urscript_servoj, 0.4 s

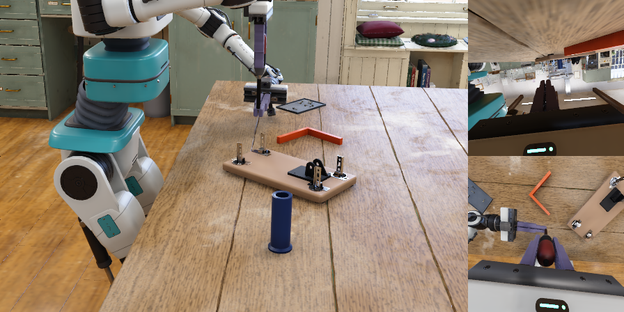R joints 101 3 -87 90 -80 94 92, 393 59 231, 1 1 -100, -8 -100 -1, 33. L joints 46 52 -83 85 -14 58 -120, 391 70 86, -9 -99 -10, 100 -9 -1, 3. Torso joints 341. Base. Camera 485 -1640 619, -9 93 -36, 100 10 1
servoj([1.7604, 0.0606, -1.5111, 1.5652, -1.3906, 1.6363, 1.5991]) # right
rq_move(190) # right
servoj([0.8061, 0.9072, -1.4436, 1.4916, -0.2468, 1.0129, -2.1017]) # left
rq_move(250) # left
set_torso([0.341])
set_base([0.000, 0.000, 0.0000])

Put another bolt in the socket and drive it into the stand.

servoj([1.7663, 0.0548, -1.5123, 1.5617, -1.3930, 1.6413, 1.6018]) # right
rq_move(255) # right
servoj([0.8042, 0.9070, -1.4403, 1.4908, -0.2408, 1.0205, -2.1061]) # left
rq_move(244) # left
set_base([0.000, 0.000, 0.0001])
